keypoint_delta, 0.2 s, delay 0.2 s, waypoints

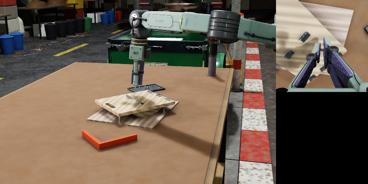R -14 383 1473, -9 100 1, 26 1 97, 6. Base. Camera 483, -1 28 96, 100 2 0

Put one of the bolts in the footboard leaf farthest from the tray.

R535502478492499524517501488 B500500500
